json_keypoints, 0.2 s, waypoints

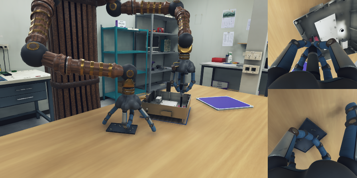R 608 -111 778, 0 0 -100, 47 -88 0, 0, tips 0 -10 162, 132 0 168, 0 10 162, -133 0 168. L 699 243 932, 1 2 -100, -71 -71 -2, 22, tips 0 20 177, 19 -1 177, 1 -22 178, -24 1 179. Base. Camera 1220 -706 1198, -67 70 -25, 72 70 1
{"right": {"points": [607.2, -110.6, 897.7, 602.8, -101.7, 777.7, 612.3, -119.5, 777.7], "thumb": [0.0, -9.7, 162.3], "index": [131.6, 0.1, 168.3], "middle": [0.3, 10.1, 162.2], "ring": [-132.6, -0.2, 167.8]}, "left": {"points": [697.8, 240.0, 1051.7, 683.5, 227.8, 931.3, 713.5, 257.8, 932.2], "thumb": [0.0, 20.5, 177.3], "index": [18.9, -0.7, 177.2], "middle": [0.7, -21.6, 177.5], "ring": [-23.8, 0.7, 179.0]}, "base": [0.0, 0.0, 0.000]}

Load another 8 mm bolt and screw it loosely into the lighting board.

{"right": {"points": [607.7, -112.1, 898.0, 603.1, -103.4, 778.0, 612.6, -121.0, 778.1], "thumb": [0.0, -8.0, 160.9], "index": [130.7, 0.1, 168.8], "middle": [0.3, 7.9, 160.5], "ring": [-130.5, -0.2, 169.4]}, "left": {"points": [698.3, 241.6, 1052.4, 688.9, 233.2, 932.3, 708.8, 253.2, 932.6], "thumb": [0.0, -2.4, 162.4], "index": [-13.1, -0.7, 153.2], "middle": [-2.1, 11.4, 154.5], "ring": [13.2, 0.3, 152.9]}, "base": [0.0, 0.2, 0.000]}
